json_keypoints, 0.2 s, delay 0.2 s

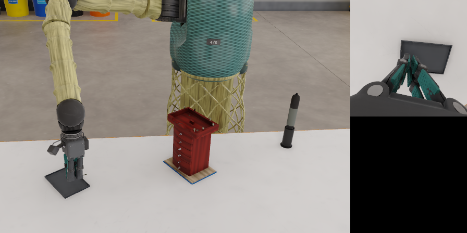R 827 -466 60, 4 -4 -100, -82 -57 0, 6. Base. Camera 1823 -93 854, -87 -4 -49, -6 100 3
{"arm": {"points": [822.8, -460.5, 179.3, 837.9, -458.5, 59.6, 816.5, -473.2, 59.5]}, "base": [0.0, 0.0, 0.000]}

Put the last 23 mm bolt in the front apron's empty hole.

{"arm": {"points": [798.7, -432.3, 210.6, 824.2, -437.8, 92.9, 809.5, -455.4, 92.8]}, "base": [-0.1, 0.0, 0.000]}
